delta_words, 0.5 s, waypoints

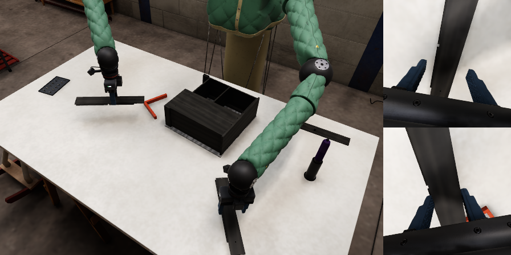R -357 865 1035, -5 100 -4, -9 4 100, 49. L 139 938 513, -6 100 -1, 99 6 10, 72. Base. Camera 1758, 0 71 70, 100 0 0

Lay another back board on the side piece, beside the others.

R right 90 up 21 away 4 tipaway 1 ccw 34 tipleft 2 close 9 L down 1 B500500500
